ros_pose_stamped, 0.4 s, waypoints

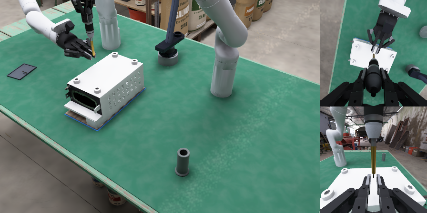R 399 -101 194, 0 99 -14, 100 0 0, 14. L 400 -73 367, 0 0 -100, -94 -34 0, 29. Camera 1077 749 826, -61 -45 -65, -60 80 1
right_pose: {position: {x: 0.3993, y: -0.1015, z: 0.1937}, orientation: {x: -0.535, y: -0.533, z: -0.462, w: 0.464}}
right_gripper: {position: 0.0140}
left_pose: {position: {x: 0.4001, y: -0.0735, z: 0.3673}, orientation: {x: -0.820, y: 0.573, z: -0.001, w: 0.002}}
left_gripper: {position: 0.0294}

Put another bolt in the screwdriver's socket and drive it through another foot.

right_pose: {position: {x: 0.4007, y: -0.1455, z: 0.1971}, orientation: {x: -0.601, y: -0.500, z: -0.405, w: 0.474}}
right_gripper: {position: 0.0000}
left_pose: {position: {x: 0.4142, y: -0.0729, z: 0.3668}, orientation: {x: -0.819, y: 0.573, z: -0.002, w: 0.002}}
left_gripper: {position: 0.0000}
